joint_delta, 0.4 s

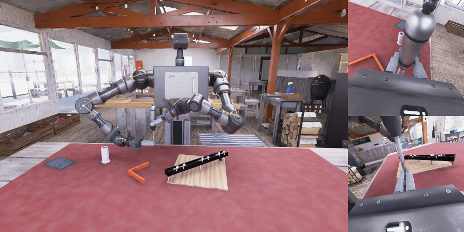R joints 36 67 -117 117 36 32 -147, 282 -199 95, 34 94 0, 94 -34 0, 3. L joints 52 3 -70 124 -56 -32 -100, 286 -191 225, -8 -88 -47, -100 8 1, 35. Torso joints 735. Base. Camera 1359 -188 527, -96 11 -24, 11 99 0

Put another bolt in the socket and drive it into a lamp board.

R495494502490505508504515 L497501499498501501494465 B500500500
